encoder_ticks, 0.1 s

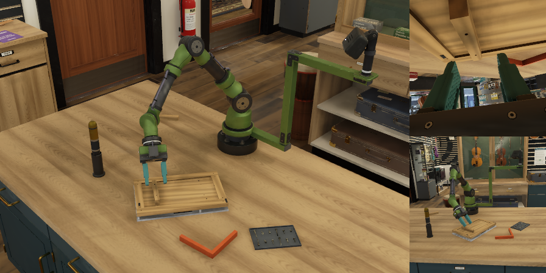R joints 29 35 24 109 48 39 -125, 485 56 85, 40 58 -71, -83 56 0, 51. Camera 1329 1145 1051, -61 -61 -50, -71 70 0
2381,2441,2318,3287,2589,2487,624,51

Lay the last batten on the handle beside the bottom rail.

2417,2412,2322,3320,2582,2510,598,74
